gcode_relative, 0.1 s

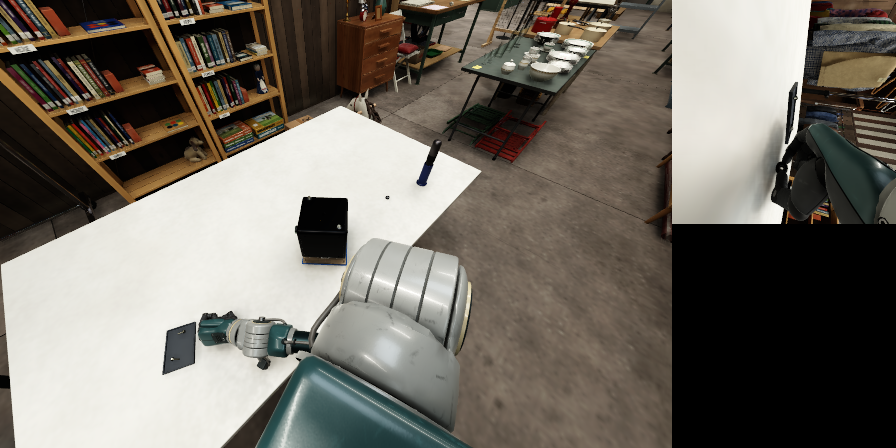R 488 -84 9, 70 -43 -57, 56 82 7, 5, tips 17 31 107, 18 59 108, 7 44 71, -10 40 63, -21 39 57. Base. Head -64 52. Camera 84 -70 714, 27 -55 -79, -90 -44 0

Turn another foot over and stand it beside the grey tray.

G91 G1 X0.0 Y0.0 Z0.0 A0.3 B0.7 C0.0 S2.2
